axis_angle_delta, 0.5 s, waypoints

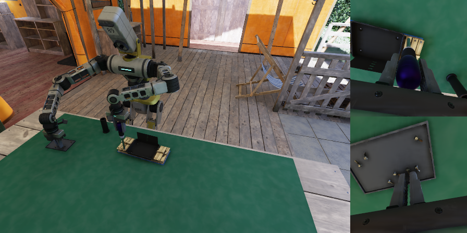R 544 -279 26, 0 0 -100, -6 100 0, 6. L 453 126 194, 1 0 -100, -1 -100 0, 35. Base. Camera 1111 638 852, -78 -23 -59, -30 95 2

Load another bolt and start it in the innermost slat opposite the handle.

right position: 0.1 0.2 -1.1; rotation: 0.00 0.00 -1.00 0.5; gripper: 0.8
left position: -0.1 -0.1 -0.1; gripper: 0.0
base: 0.0 0.0 0.0
